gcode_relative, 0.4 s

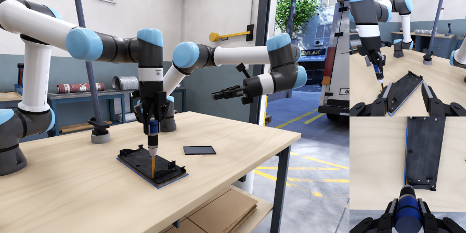R 547 -35 203, -1 1 -100, -4 100 1, 35. L 618 218 293, -75 -62 -24, -64 77 0, 50. Camera 1067 -408 379, -72 66 -22, 67 74 0

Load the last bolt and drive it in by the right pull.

T1 G91 G1 X-0.7 Y0.5 Z6.7 A0.0 B0.0 C0.0 S25.5
